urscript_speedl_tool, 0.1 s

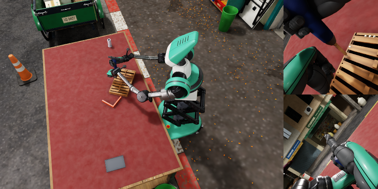R -295 1348 1246, -34 -8 -94, -94 -5 34, 0, tips 67 94 80, 21 46 82, 5 41 79, -12 38 72, -29 44 75. L -299 1517 1243, 0 100 0, 64 0 -77, 0, tips 21 -44 81, 17 -48 125, 7 -43 74, -10 -40 66, -22 -39 59. Base. Camera 1579, -1 83 56, 100 2 0

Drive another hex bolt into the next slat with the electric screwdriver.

speedl(in_tool([0.001, 0.014, -0.001, 0.00, 0.00, 0.00]), a=5) # right
rq_move(255) # right
set_thumb([0.000, 0.000, 0.000]) # right
set_index([0.000, 0.000, 0.000]) # right
set_middle([0.000, 0.000, 0.000]) # right
set_ring([0.000, 0.000, 0.000]) # right
set_little([0.000, 0.000, 0.000]) # right
speedl(in_tool([0.000, 0.000, 0.000, 0.00, 0.00, 0.00]), a=5) # left
rq_move(254) # left
set_thumb([0.000, 0.000, 0.000]) # left
set_index([0.000, 0.000, 0.000]) # left
set_middle([0.000, 0.000, 0.000]) # left
set_ring([0.000, 0.000, 0.000]) # left
set_little([0.000, 0.000, 0.000]) # left
set_base([0.000, 0.000, 0.00])
